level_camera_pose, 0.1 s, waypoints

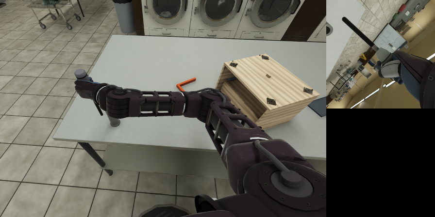R -247 351 406, -24 10 97, -96 14 -25, 0, tips 29 53 86, 16 30 59, 4 29 59, -7 25 55, -18 25 54. Base. Head -26 51. Camera 632, 0 78 62, 100 0 0
R438588351476510597404514475000t500500500i500500500m500500500r500500500l500500500 B500500500 E500500

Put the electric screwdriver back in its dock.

R441591357481510598403514480000t499502499i501509486m500509491r499510490l500509487 B500501500 E501500
